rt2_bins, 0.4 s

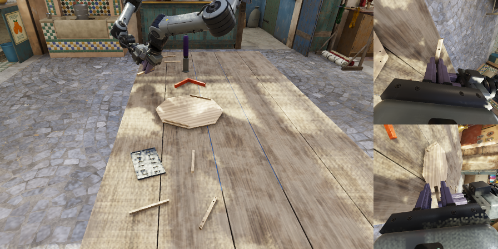R 224 -140 154, 0 87 -50, 0 50 87, 26. L 282 -124 156, 0 -50 -86, -1 -86 50, 8. Base. Camera 1108 771 595, -67 -51 -54, -61 79 1

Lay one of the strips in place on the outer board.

0 128 121 132 128 128 128 185 128 128 128 128 128 128 255 128 128 128
